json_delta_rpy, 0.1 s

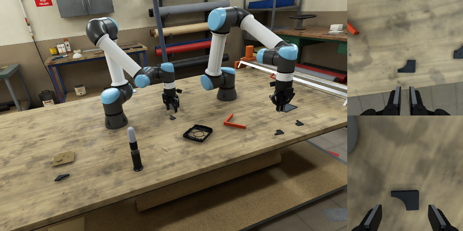R 167 -61 68, 0 -1 -100, 92 39 0, 66. L 630 380 158, -1 0 -100, 15 99 0, 12. Camera 1444 -449 684, -85 27 -45, 34 94 -9

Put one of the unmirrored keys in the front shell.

{"left": {"position": {"x": -0.8, "y": 1.2, "z": -12.1}, "rotation": {"roll": 0.0, "pitch": 0.1, "yaw": -0.3}}}
